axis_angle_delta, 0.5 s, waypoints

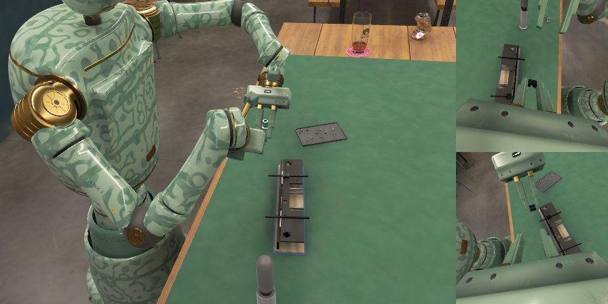R 464 -70 235, -1 70 -72, 100 -5 -5, 34. L 477 45 189, -1 -71 -71, -100 1 0, 18. Base. Camera 691 -845 856, -27 74 -62, 96 27 -9

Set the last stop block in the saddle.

right position: 0.2 3.7 -2.9; rotation: 0.27 -0.72 0.64 4.6
left position: -1.1 -3.6 -0.4; rotation: -0.61 -0.75 0.27 0.3; gripper: 0.0
